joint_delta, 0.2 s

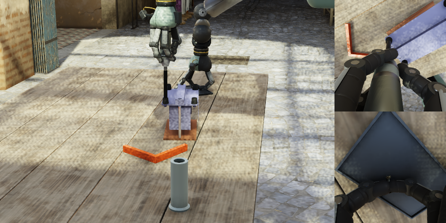R joints 52 58 -82 69 -57 -10 106, 494 -485 5, 4 -2 -100, 98 -17 4, 0, tips 0 -8 128, 23 90 139, 0 4 130, -23 97 134. L joints 106 21 -116 102 -68 11 -131, 510 94 258, 0 2 -100, -50 -87 -1, 24, tips 0 17 144, 23 1 145, 0 -25 147, -23 4 144. Torso joints 834. Camera 193 1647 568, 19 -94 -29, -98 -20 -1

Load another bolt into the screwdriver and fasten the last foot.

R501497499494497503498500t500502499i500504496m500496497r500498502 L496499498498503497499485t500482492i500500500m500525491r500500500
